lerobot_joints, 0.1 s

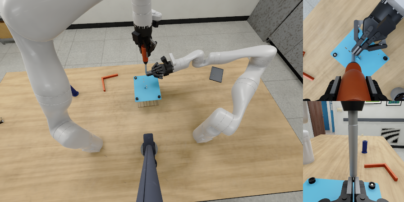R joints -43 83 -73 112 -12 29 109, 429 -39 198, -13 98 -18, 99 14 0, 1. L joints 37 26 -13 61 6 92 -3, 424 -16 375, 2 -1 -100, -70 -72 -1, 37. Camera -96 -5 807, 47 -4 -88, -8 -100 0
{"right_j1.pos": -42.7, "right_j2.pos": 83.1, "right_j3.pos": -73.4, "right_j4.pos": 112.3, "right_j5.pos": -11.6, "right_j6.pos": 29.4, "right_j7.pos": 108.7, "right_grip.pos": 2, "left_j1.pos": 36.6, "left_j2.pos": 26.1, "left_j3.pos": -12.8, "left_j4.pos": 61.1, "left_j5.pos": 6.0, "left_j6.pos": 92.0, "left_j7.pos": -3.4, "left_grip.pos": 43}

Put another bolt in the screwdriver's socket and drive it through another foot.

{"right_j1.pos": -42.7, "right_j2.pos": 83.1, "right_j3.pos": -73.4, "right_j4.pos": 112.3, "right_j5.pos": -11.6, "right_j6.pos": 29.3, "right_j7.pos": 108.7, "right_grip.pos": 0, "left_j1.pos": 35.4, "left_j2.pos": 26.7, "left_j3.pos": -14.5, "left_j4.pos": 60.3, "left_j5.pos": 6.4, "left_j6.pos": 92.6, "left_j7.pos": 4.3, "left_grip.pos": 0}
